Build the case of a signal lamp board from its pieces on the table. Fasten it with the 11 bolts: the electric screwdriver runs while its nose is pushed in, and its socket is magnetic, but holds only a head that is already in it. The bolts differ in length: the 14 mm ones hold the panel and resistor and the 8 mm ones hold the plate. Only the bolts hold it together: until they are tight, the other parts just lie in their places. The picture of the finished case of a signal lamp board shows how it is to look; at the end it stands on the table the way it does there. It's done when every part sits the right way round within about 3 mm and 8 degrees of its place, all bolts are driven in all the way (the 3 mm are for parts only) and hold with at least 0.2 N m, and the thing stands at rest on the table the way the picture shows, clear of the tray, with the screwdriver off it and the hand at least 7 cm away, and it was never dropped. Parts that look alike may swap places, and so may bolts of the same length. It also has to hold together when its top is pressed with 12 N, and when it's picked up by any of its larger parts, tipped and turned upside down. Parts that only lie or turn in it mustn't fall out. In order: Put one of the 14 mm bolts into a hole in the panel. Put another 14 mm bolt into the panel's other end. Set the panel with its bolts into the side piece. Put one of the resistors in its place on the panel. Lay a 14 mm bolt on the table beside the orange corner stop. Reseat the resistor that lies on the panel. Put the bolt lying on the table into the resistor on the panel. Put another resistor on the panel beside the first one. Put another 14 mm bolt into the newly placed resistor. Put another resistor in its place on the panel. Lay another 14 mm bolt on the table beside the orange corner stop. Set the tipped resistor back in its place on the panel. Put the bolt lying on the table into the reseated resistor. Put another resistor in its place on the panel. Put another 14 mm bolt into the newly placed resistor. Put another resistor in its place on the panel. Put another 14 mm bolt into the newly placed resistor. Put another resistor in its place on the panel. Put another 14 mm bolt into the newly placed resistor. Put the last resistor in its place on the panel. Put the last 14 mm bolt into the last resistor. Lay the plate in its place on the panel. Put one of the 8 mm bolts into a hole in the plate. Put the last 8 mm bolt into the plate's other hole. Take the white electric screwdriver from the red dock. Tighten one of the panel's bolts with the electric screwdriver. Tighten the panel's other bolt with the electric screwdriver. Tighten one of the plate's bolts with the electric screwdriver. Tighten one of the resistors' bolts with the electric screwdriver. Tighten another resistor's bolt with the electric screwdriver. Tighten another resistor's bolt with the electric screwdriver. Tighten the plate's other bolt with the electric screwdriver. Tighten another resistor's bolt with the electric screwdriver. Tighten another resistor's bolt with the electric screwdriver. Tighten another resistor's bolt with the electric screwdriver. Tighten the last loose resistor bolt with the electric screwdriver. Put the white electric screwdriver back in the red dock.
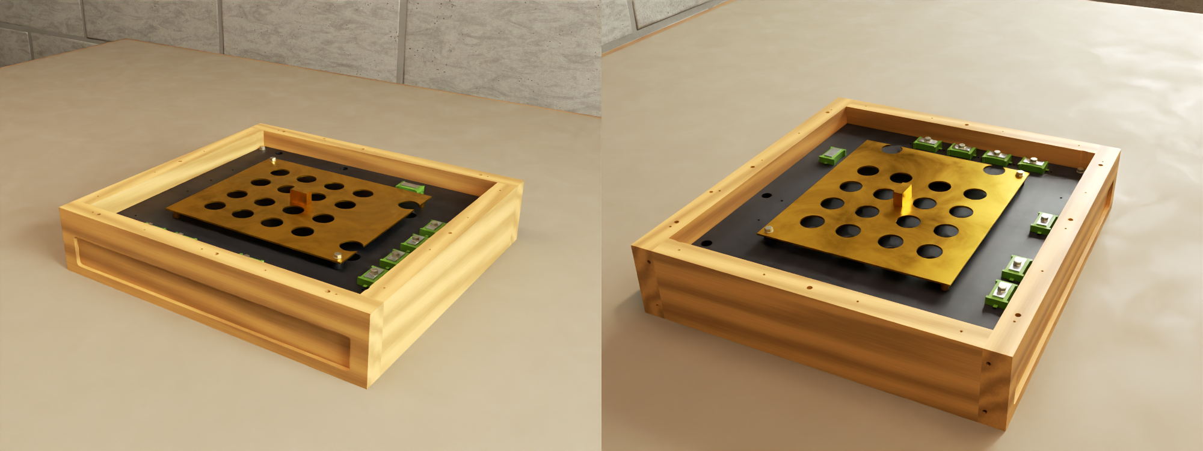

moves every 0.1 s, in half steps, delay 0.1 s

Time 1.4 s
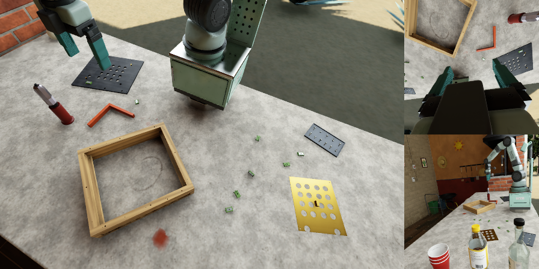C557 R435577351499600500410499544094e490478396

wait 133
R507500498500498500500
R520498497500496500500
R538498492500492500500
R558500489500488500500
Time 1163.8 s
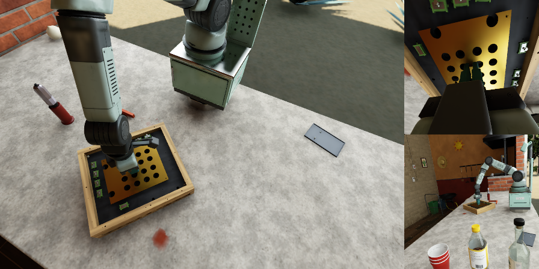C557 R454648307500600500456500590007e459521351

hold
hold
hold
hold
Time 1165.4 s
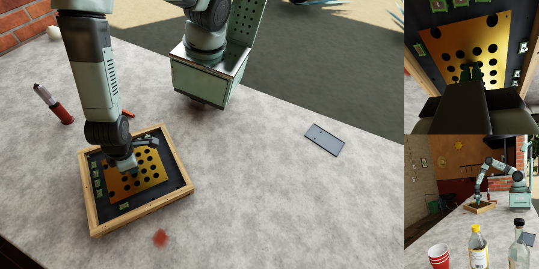C557 R454648307500600500456500590007e459521351

hold
hold
hold
hold
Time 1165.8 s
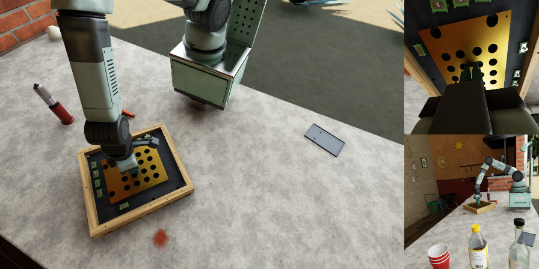C557 R454648307500600500456500590007e459521351

hold
hold
hold
hold
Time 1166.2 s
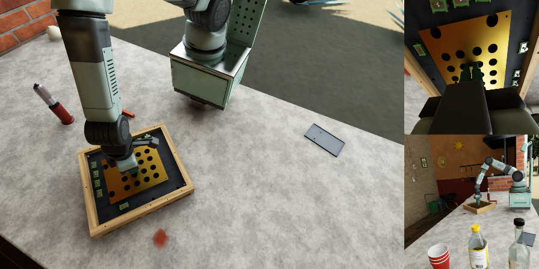C557 R454648307500600500456500590007e459521351

hold
hold
hold
hold
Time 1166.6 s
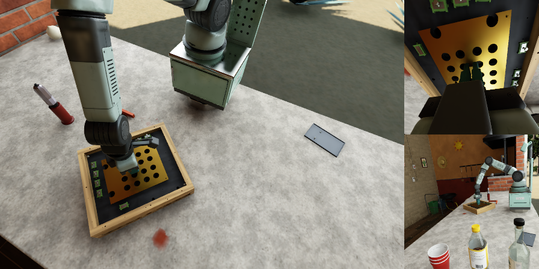C557 R454648307500600500456500590007e459521351

hold
hold
hold
hold
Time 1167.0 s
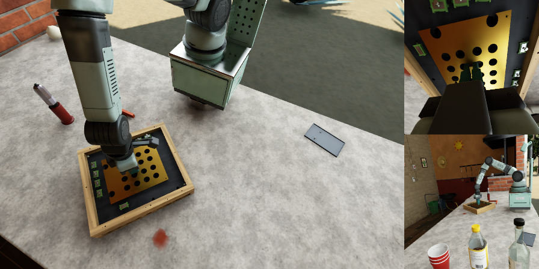C557 R454648307500600500456500590007e459521351

hold
hold
hold
hold
hold
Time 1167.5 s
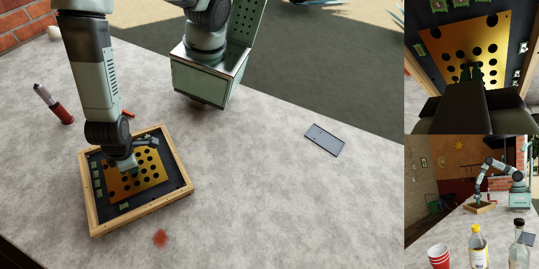C557 R454648307500600500456500590007e459521351

hold
hold
hold
hold
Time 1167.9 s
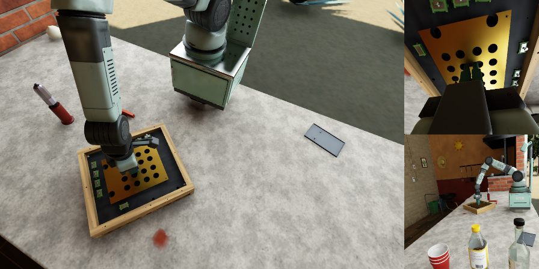C557 R454648307500600500456500590007e459521351

hold
hold
hold
hold
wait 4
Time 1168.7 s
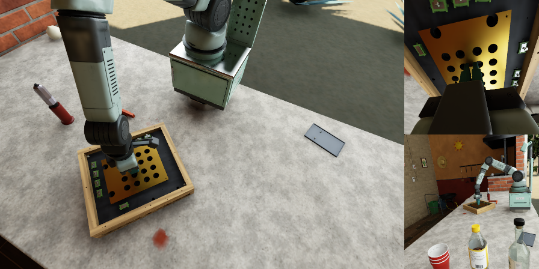C557 R454648307500600500456500590007e459521351

hold
hold
hold
hold
hold
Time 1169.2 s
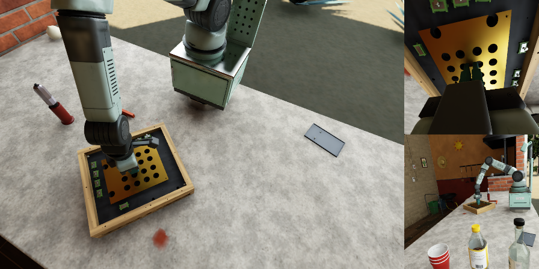C557 R454648307500600500456500590007e459521351

hold
hold
hold
hold
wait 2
